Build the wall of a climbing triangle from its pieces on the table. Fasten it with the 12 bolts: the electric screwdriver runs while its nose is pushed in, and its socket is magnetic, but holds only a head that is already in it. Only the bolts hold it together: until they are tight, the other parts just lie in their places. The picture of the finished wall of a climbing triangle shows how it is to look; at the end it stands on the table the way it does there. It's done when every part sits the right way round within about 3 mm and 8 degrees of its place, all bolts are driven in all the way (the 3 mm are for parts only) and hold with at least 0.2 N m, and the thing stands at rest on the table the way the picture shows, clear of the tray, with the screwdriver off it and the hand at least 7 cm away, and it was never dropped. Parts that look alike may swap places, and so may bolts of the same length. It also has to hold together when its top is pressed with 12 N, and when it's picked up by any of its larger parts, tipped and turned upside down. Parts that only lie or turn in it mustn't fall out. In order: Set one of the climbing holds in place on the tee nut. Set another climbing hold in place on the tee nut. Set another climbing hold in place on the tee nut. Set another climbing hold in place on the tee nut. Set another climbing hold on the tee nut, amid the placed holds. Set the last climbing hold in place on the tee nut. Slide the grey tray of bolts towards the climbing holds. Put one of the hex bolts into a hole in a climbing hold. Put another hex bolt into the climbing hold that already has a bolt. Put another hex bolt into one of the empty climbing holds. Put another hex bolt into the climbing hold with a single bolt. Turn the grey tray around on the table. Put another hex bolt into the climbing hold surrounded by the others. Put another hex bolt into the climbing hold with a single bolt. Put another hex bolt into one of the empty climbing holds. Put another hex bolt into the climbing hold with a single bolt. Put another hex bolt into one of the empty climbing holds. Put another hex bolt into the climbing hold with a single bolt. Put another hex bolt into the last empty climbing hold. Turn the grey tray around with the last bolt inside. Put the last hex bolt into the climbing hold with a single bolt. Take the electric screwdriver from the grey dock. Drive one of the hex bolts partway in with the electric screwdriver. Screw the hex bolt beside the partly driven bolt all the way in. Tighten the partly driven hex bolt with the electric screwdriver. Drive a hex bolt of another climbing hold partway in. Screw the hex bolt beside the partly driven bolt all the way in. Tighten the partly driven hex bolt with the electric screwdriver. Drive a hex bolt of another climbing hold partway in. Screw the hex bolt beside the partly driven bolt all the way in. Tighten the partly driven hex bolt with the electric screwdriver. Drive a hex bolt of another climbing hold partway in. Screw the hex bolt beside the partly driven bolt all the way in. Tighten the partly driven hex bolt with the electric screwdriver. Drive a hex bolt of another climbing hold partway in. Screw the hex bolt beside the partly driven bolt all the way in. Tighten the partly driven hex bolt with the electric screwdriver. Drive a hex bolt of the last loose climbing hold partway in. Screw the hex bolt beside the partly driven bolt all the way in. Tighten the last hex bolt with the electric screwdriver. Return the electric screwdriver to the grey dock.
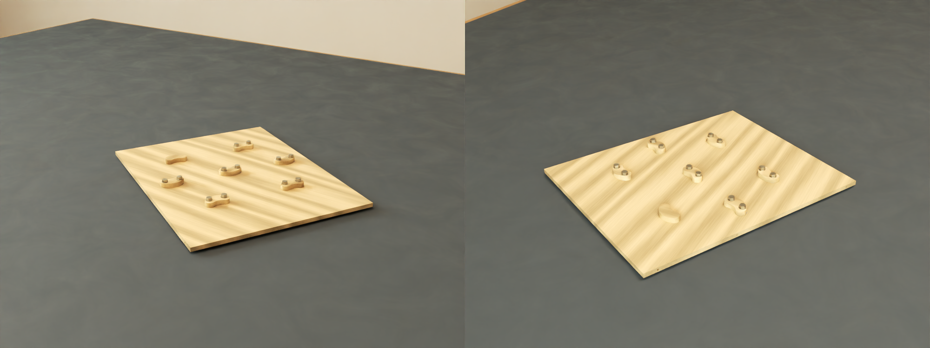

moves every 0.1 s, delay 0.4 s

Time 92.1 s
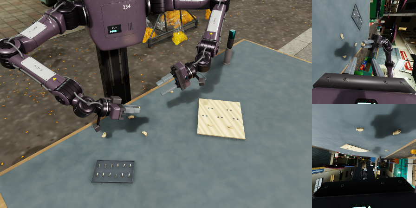C540 R482664439584536540452518586013e363611459 L501654455414531460472405487045e575596556

R513494507508501494500 L498502494496499507500
R507496504504500497500 L498500497498500504500
hold
R499499501500500499500
hold
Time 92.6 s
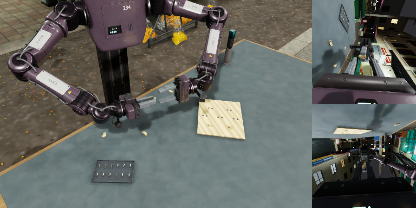C540 R498658446591502543457501591013e370627459 L501657448409501458498400500045e572615549

hold
R500500501
hold
hold
hold
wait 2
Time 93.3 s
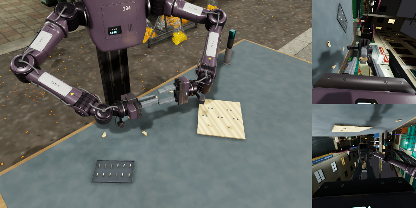C540 R498657446591500543457500591013e370628459 L500657447409500458500400500045e571616548

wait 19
L498500500
L496500498
L494501497
L494501496
L496501498
hold
hold
L500499502499499500497
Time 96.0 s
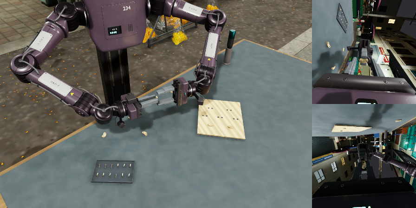C540 R498657446591500543457500591013e370628459 L499657446409500458500400500045e571616547

hold
L499499501500500500500
hold
hold
L500499501500500500497
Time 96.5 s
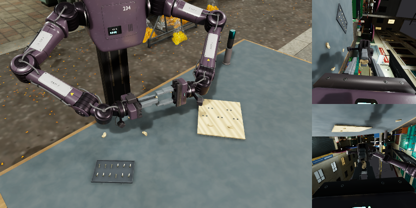C540 R498657446591500543457500591013e370628459 L498658446410500457500400501045e571617546

hold
L500499501500500500497
hold
L499500501500500500497
hold
